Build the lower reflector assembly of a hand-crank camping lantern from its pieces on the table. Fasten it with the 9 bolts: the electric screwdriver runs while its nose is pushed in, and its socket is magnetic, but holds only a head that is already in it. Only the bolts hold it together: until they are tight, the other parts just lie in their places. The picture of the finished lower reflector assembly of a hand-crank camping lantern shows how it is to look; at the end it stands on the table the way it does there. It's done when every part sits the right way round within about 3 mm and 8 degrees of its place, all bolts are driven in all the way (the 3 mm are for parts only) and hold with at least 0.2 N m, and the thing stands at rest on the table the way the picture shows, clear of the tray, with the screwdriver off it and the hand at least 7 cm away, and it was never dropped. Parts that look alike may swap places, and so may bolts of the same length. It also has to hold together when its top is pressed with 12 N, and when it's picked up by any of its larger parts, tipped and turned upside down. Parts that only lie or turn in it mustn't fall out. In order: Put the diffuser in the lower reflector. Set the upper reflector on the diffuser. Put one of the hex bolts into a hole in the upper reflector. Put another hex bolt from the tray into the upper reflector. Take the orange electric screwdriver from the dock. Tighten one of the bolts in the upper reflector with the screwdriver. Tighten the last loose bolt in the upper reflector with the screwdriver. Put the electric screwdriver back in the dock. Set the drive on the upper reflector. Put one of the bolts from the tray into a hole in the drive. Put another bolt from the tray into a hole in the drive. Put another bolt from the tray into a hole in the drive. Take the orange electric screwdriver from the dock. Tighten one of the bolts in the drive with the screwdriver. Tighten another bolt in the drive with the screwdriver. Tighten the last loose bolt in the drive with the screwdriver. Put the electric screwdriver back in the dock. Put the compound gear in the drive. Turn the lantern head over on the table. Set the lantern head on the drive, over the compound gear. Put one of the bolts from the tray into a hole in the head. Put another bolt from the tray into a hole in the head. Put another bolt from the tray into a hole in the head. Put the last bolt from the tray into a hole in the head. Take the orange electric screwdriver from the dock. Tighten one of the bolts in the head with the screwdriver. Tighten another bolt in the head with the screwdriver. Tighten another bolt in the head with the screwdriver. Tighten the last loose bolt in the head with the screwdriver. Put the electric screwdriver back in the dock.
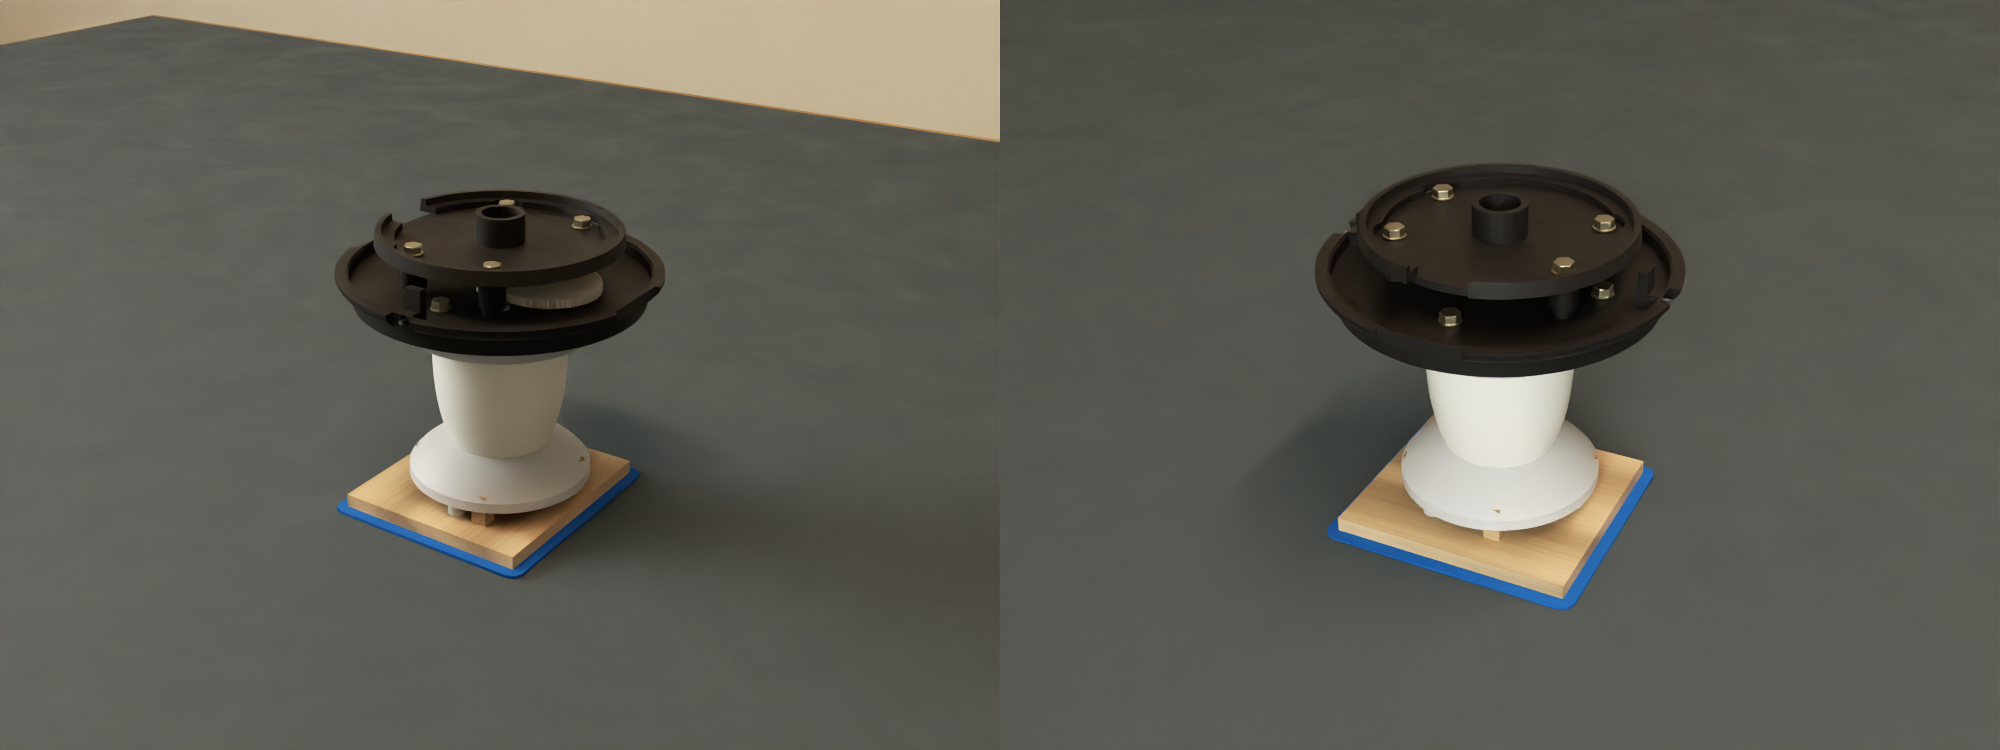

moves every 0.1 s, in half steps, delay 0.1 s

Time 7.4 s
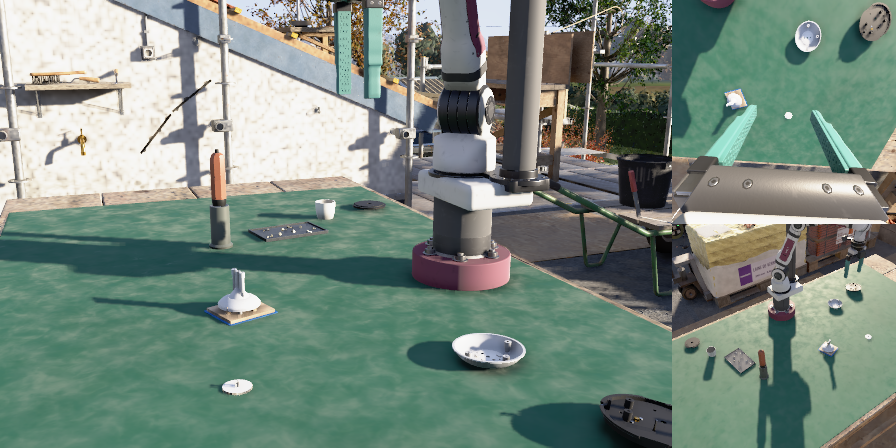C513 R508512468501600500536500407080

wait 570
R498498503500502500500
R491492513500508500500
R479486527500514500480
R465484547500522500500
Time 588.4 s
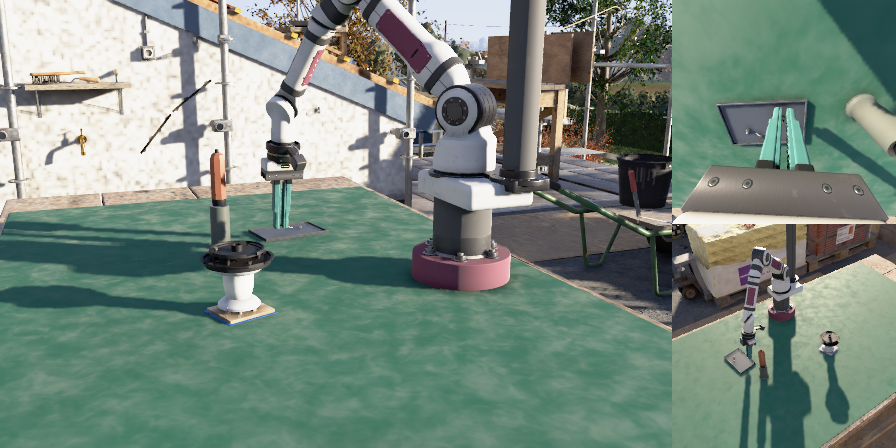C513 R469586611494599508407497463006

R497436423478506500500
R496444407474506499500
R497452396470506498500
R497458391465504498500
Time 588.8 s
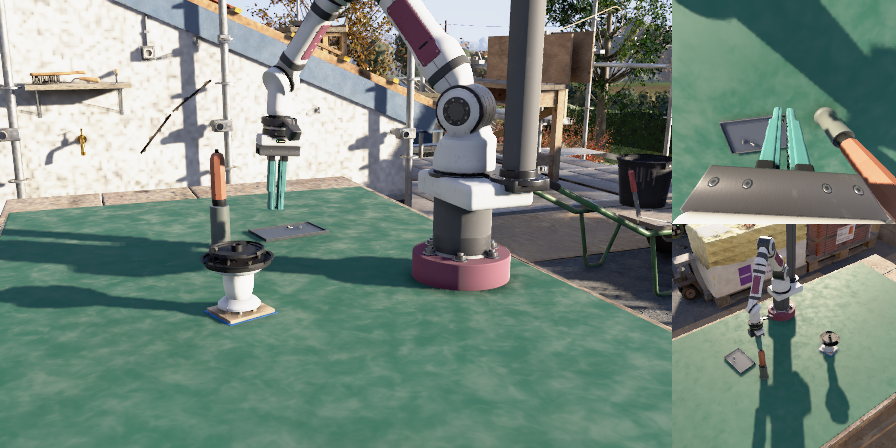C513 R468573592494600493406492468006

R497462388461502497500
R497466384459502496500
R498470382456502494500
R497474381454500493500
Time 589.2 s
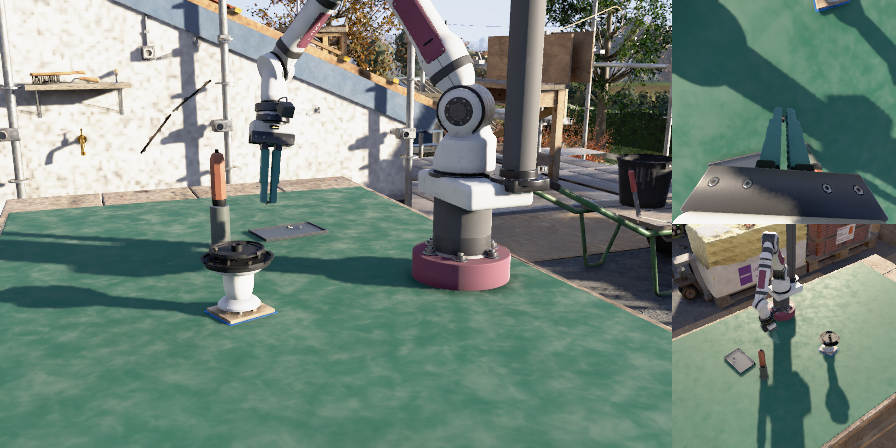C513 R468566568496594466405486473006

R497478381452500492500
R498480380449502489500
R500482381449502486500
R500486384445502484500
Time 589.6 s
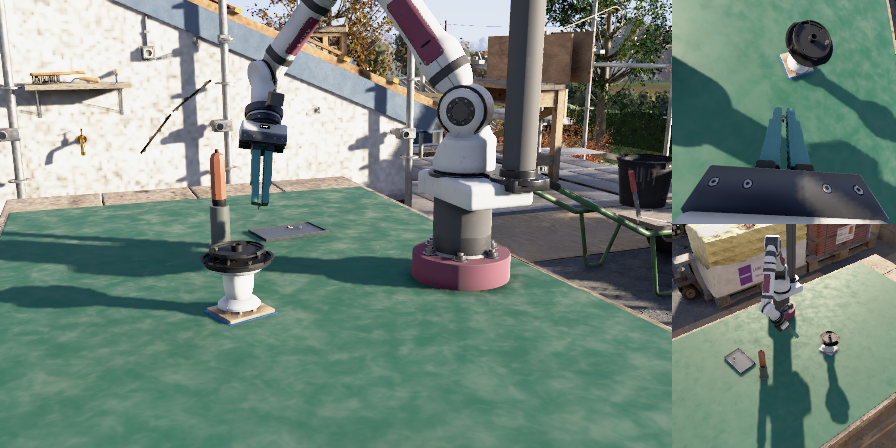C513 R467562543502578437403486479006

R500494384443506480500
R498500387443508477500
R496510403448510476500
R496518424455510477500
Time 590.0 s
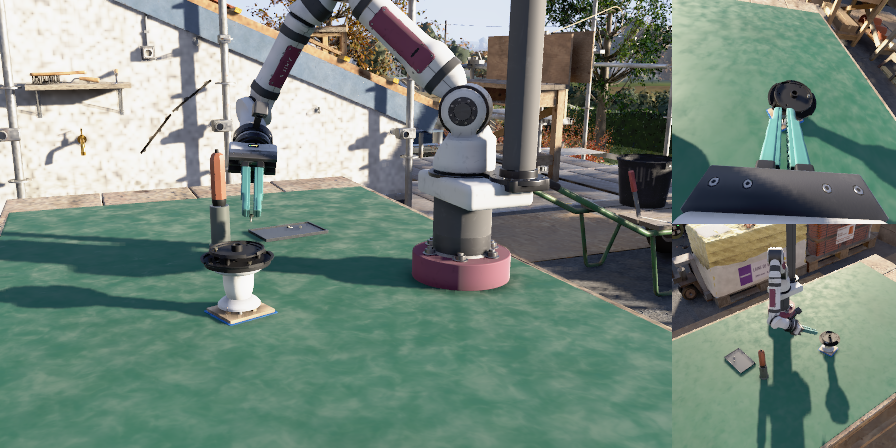C513 R466562520509547412401494487006

R498520450468510480500
R499520473480508486500
R498514489
R499508497
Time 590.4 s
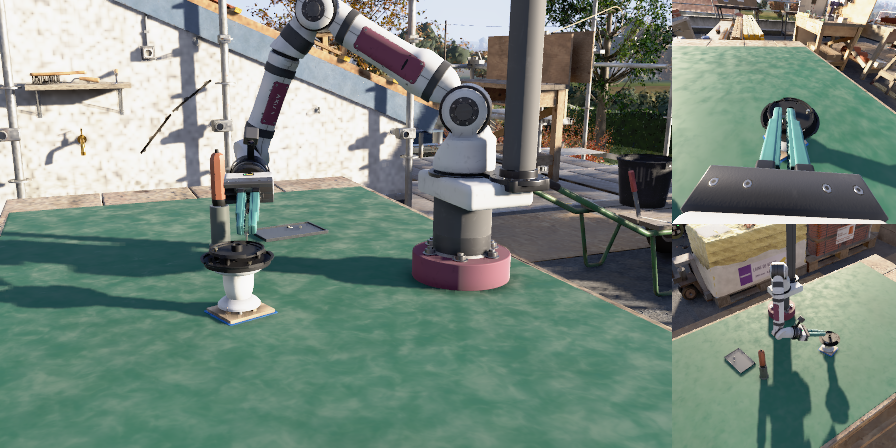C513 R466565513508531405400503492006

hold
hold
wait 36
R500500500501500503500
R500502500502500504500
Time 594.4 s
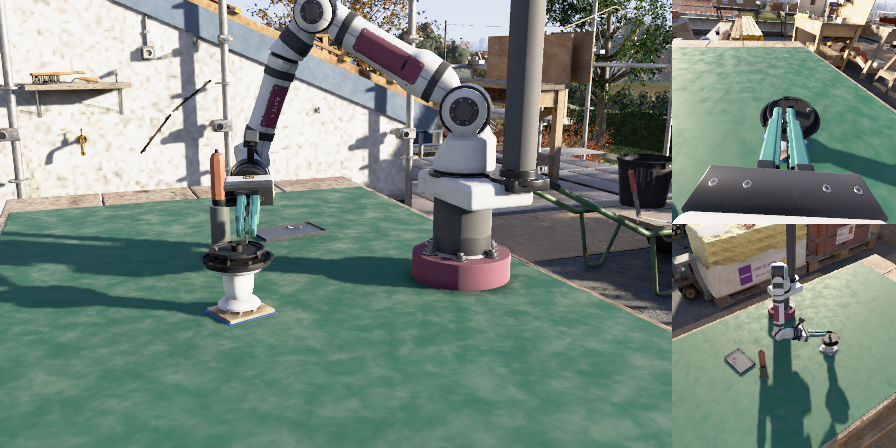C513 R466566513508532406400502492006

hold
R500504500
R500504500
R500504500
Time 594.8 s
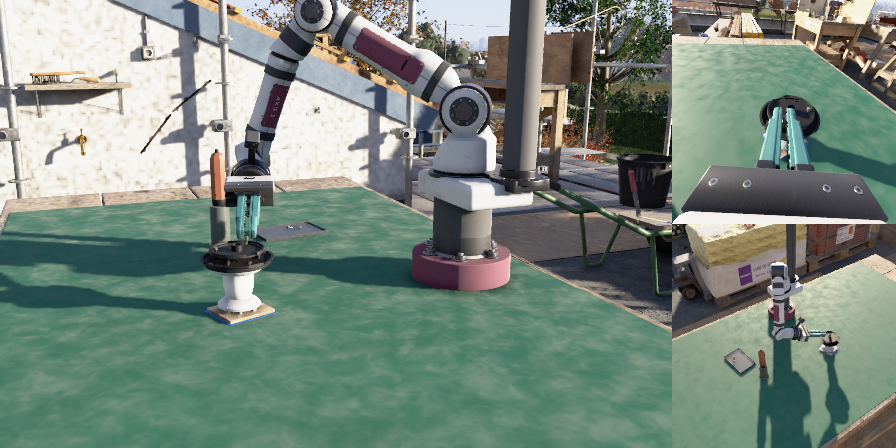C513 R466567513508533406400501492006

R500504500
R500504500
hold
hold
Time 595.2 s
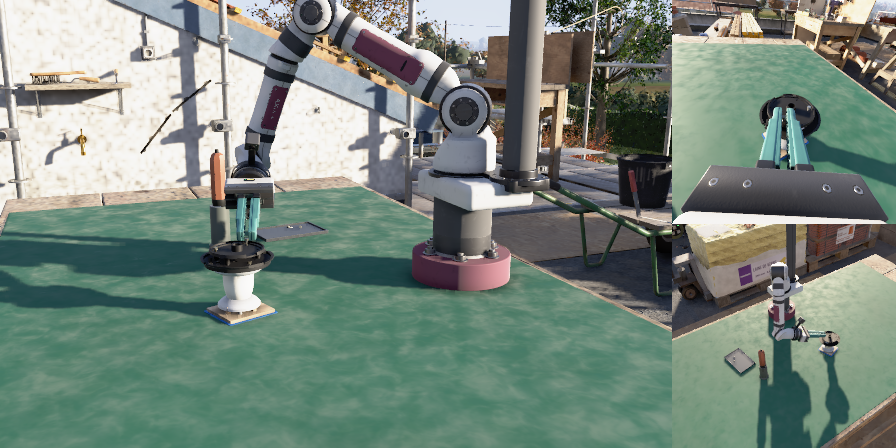C513 R466567513508533406400501492006

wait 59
R500502500
R500502500500500500514
R500500500500500500504
R500500500
hold
hold
hold
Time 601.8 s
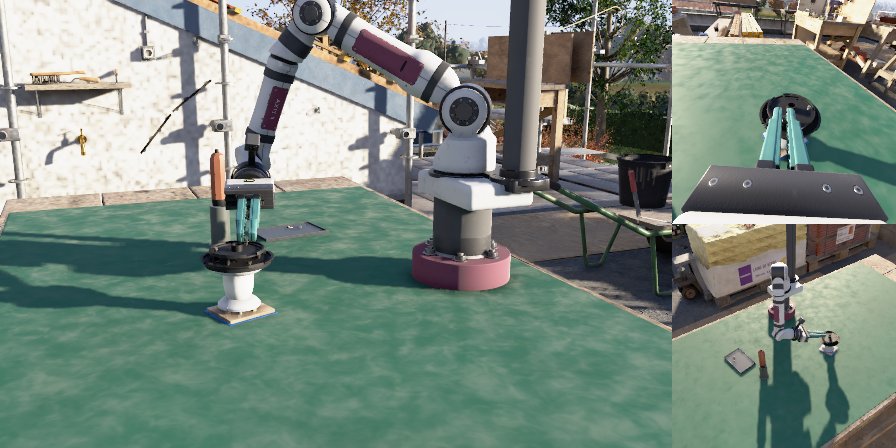C513 R466568513508533406400501492006

hold
hold
R500498500
R500496500
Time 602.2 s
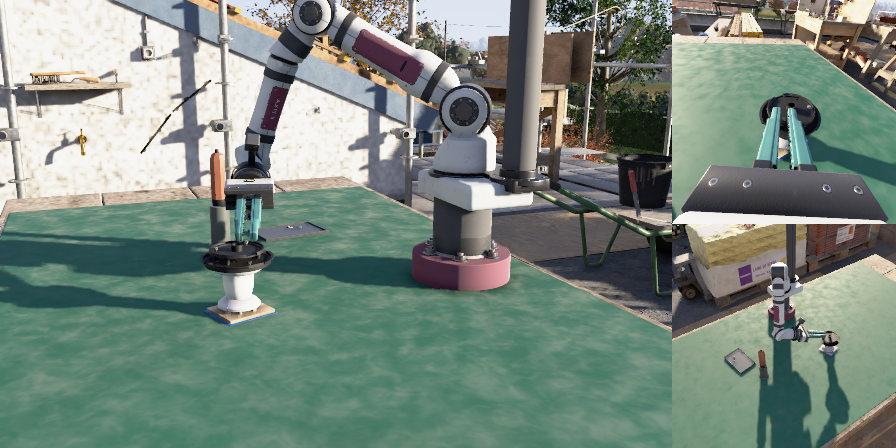C513 R466568513508533406400501492010

R501488503
R501478506
R500468514506500499500
R500460529515502496500
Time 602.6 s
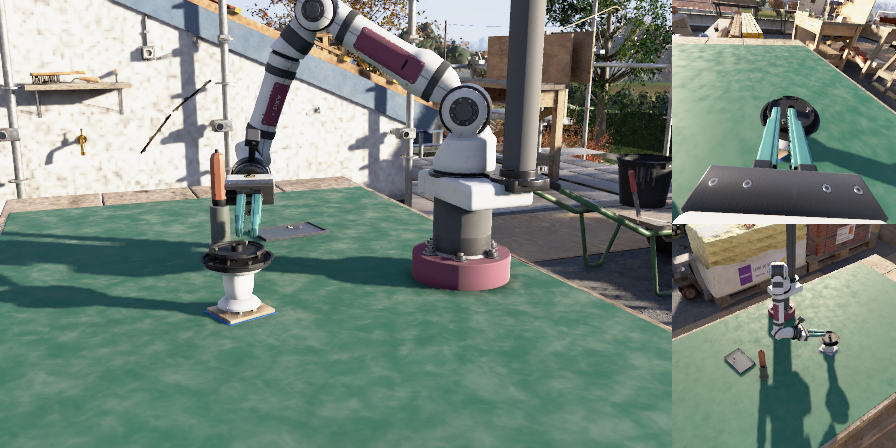C513 R466564514508533406400501492010

R501460552523506491504
R500466578532512486500
R497480595537516482500
R499494607539522478497
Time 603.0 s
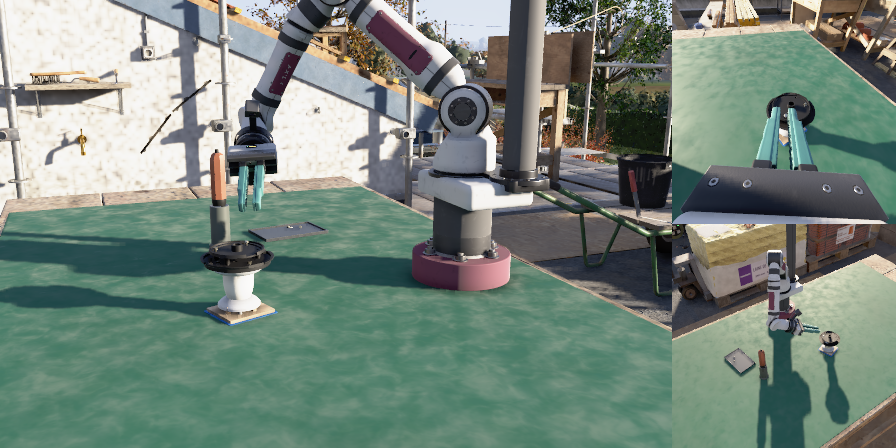C513 R466556527505550414400510500014

R501504612540526477500
R501512615540528477500
R500518616538530477500
R502520618538532477500
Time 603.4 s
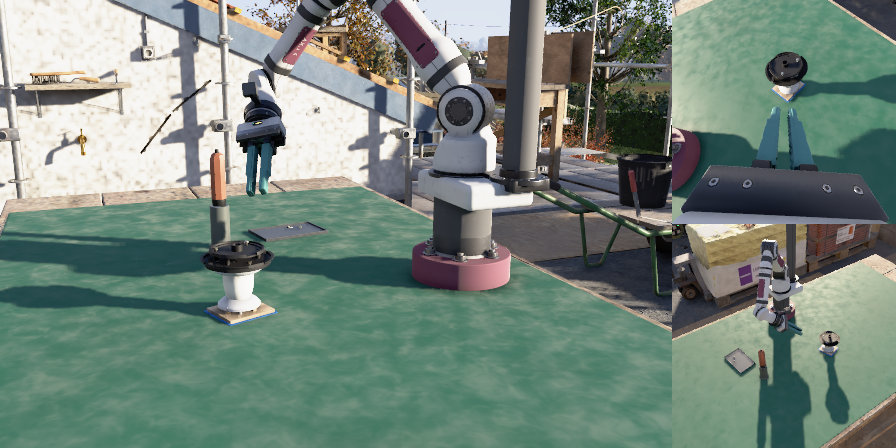C513 R467558551500571430406523523011

R502522618538534477500
R502524618538534480500
R502526618538534480500
R503528616535534481500
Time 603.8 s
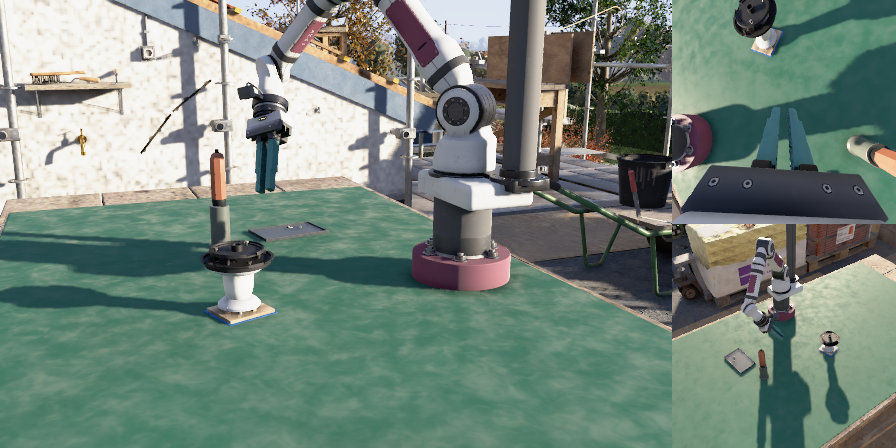C513 R467562575498587450419527552011

R503530616534536482500
R503534616534536482500
R504538614535536485500
R506542611533536487500
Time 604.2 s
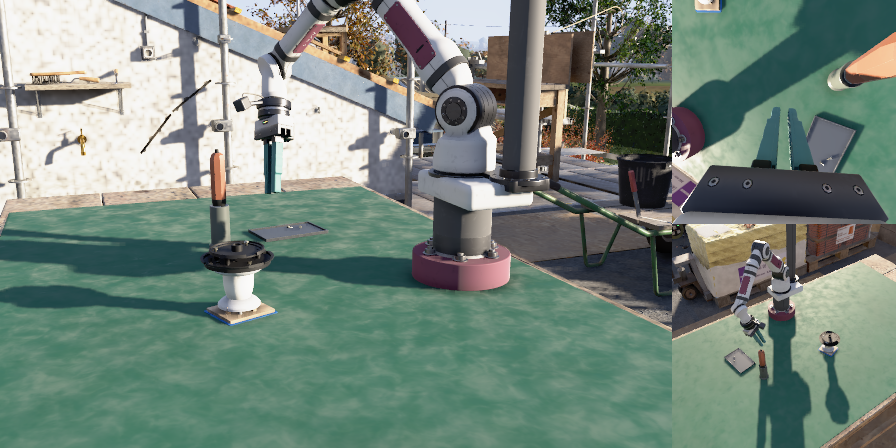C513 R468569599501596472439523576011

R506546608532534488500
R506552604531534487500
R506560594530530489500
R503566577526526491500
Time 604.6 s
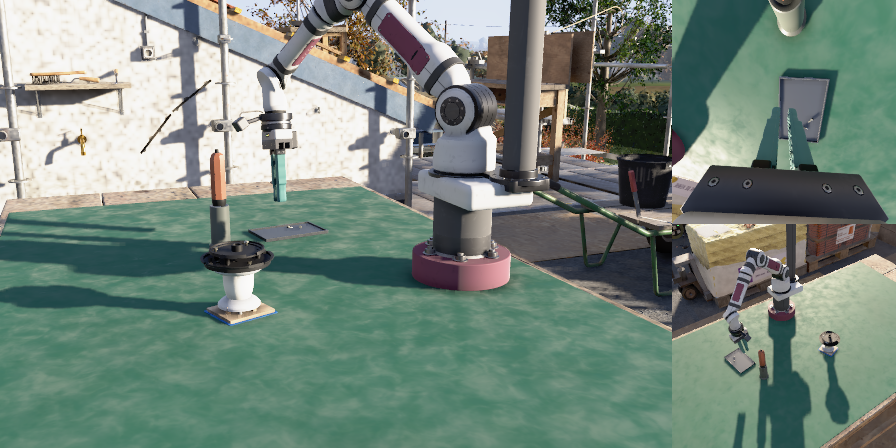C513 R470579622506599491462510592011

R502562557520520492500
R501550537513512495500
R499536519509506497500
R500520507
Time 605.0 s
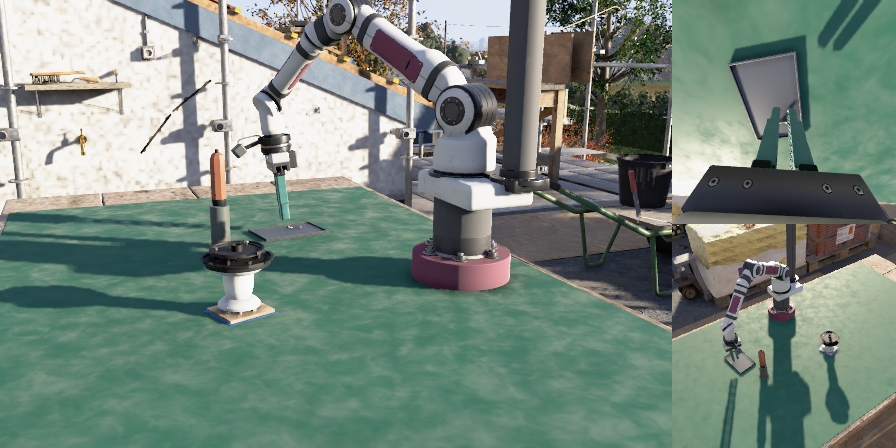C513 R470590632511599502474501597011

R499508502
hold
R500502500
hold
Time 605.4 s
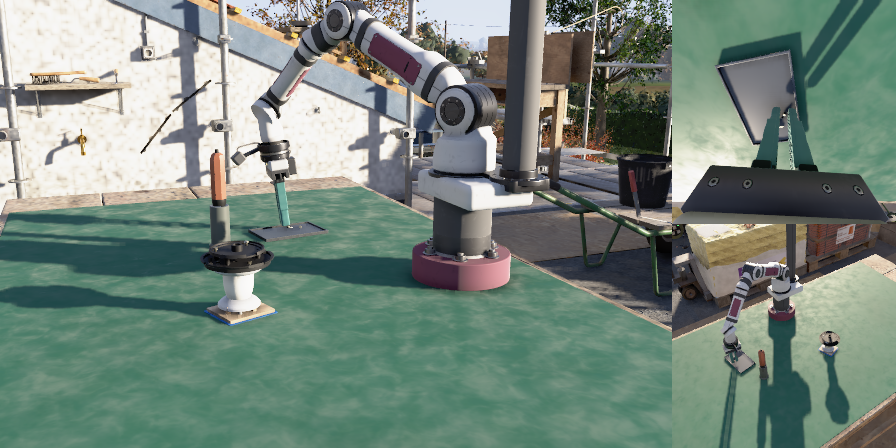C513 R470592632511599503474500597011

R500500500
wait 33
R500500500500502500500
R500502500
R500504500500502500500
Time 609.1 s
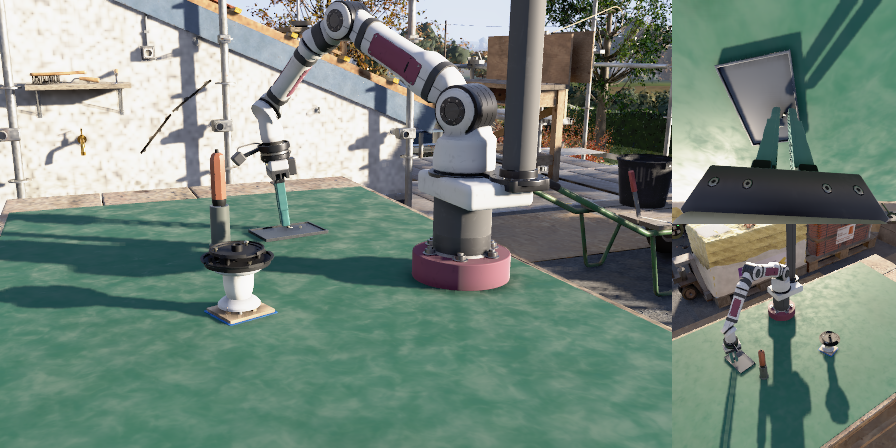C513 R470592632511599503475500597011

R500506500
R500506500
R500504500
R500502500
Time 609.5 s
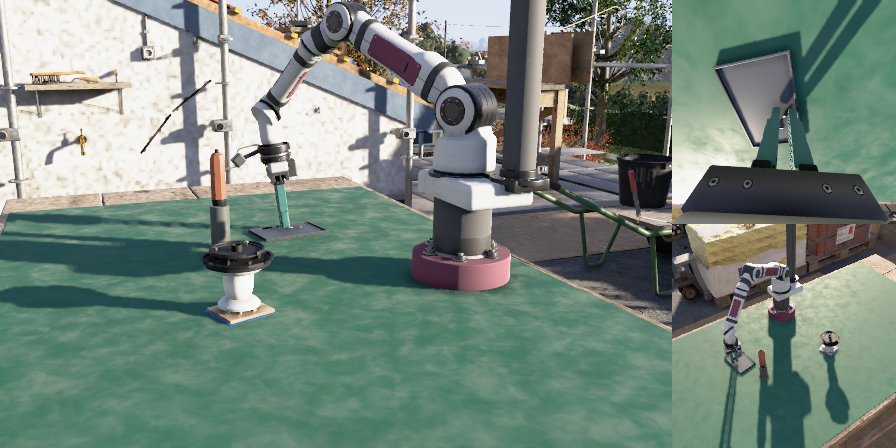C513 R470593632511599503476500597011

R500500500500500500489
R500500500
hold
hold
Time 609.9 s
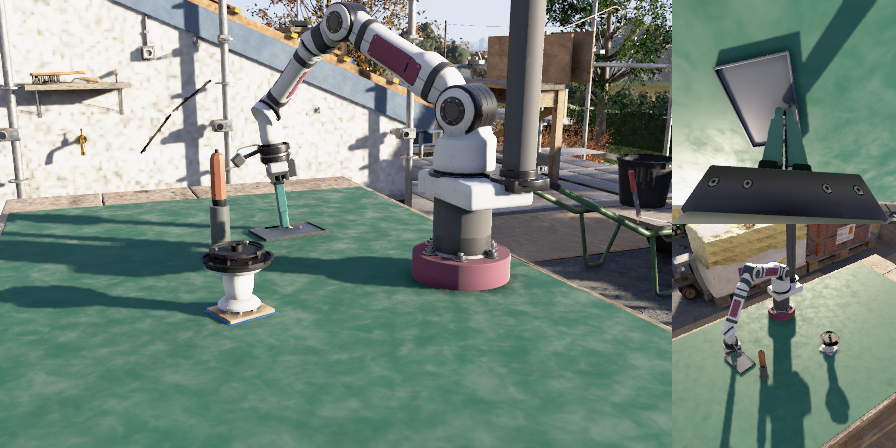C513 R470593633511599503476500597000

hold
hold
hold
hold
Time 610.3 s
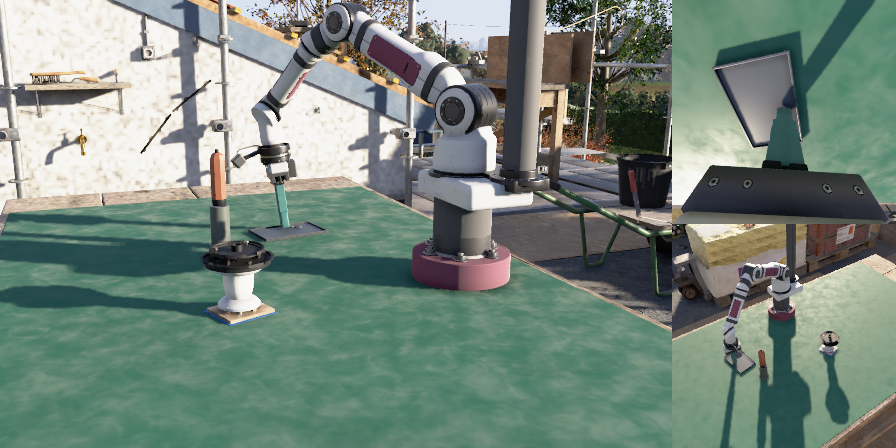C513 R470594633511599503476500597000

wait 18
R500500500500500500514
R500500500500500500511
hold
hold
hold
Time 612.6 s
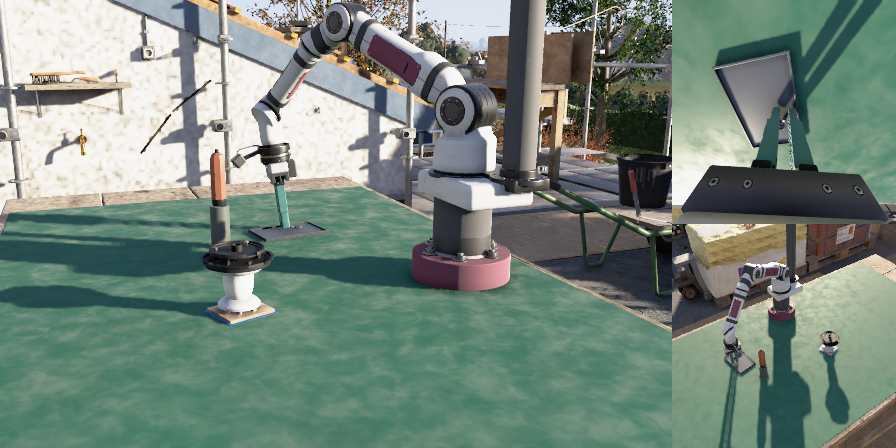C513 R470594633511599503476500597011

R500498500
R500494500
R500486500502504501500
R500478500504508505500
R499480502508516510500
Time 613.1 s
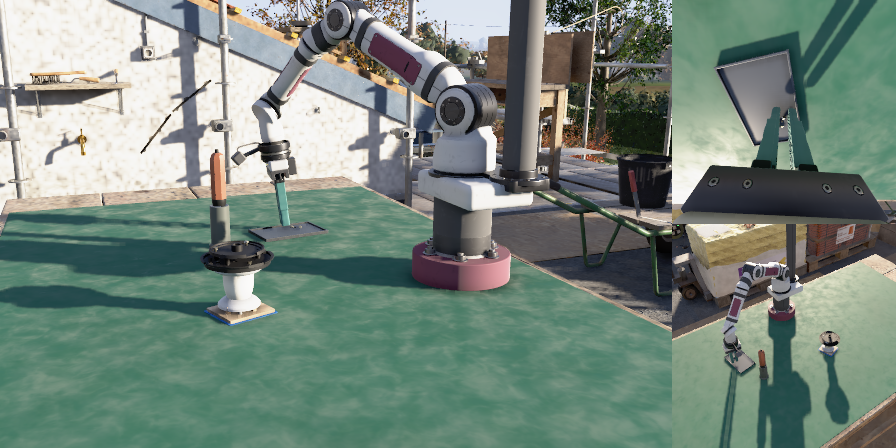C513 R470591632510599504478498598011

R501488503513526516500
R501502503513528516500
R499512502511524512500
R499514502507514507500
